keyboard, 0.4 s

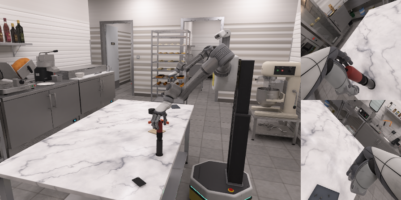R 233 395 2287, 0 100 0, -100 0 -6, 0, tips 22 47 87, 19 51 134, 7 47 80, -11 43 71. L 58 462 1206, 3 100 2, 72 -4 69, 67, tips 12 -10 134, 25 -92 135, 6 -93 135, -11 -93 131. Base. Camera 1424, 0 24 97, 100 0 0

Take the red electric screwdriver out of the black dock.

L> d1 f33 x51 thumb 2 -18 -5 index -1 14 -2 middle 0 12 -1 ring 0 5 0
